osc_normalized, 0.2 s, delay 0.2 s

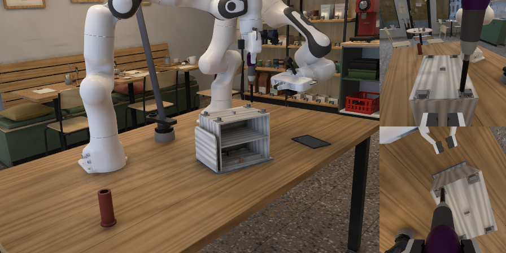R 431 131 1153, 1 1 -100, 75 -66 0, 36. L 504 209 1035, -34 -93 -16, -94 34 0, 9. Camera 1325 -1063 1343, -70 65 -30, 69 72 -6

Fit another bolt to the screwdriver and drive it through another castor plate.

[0.000, 0.000, -0.003, 0.000, 0.000, 0.000, 0.33, 0.000, 0.000, 0.000, 0.000, 0.000, 0.000, 0.76]
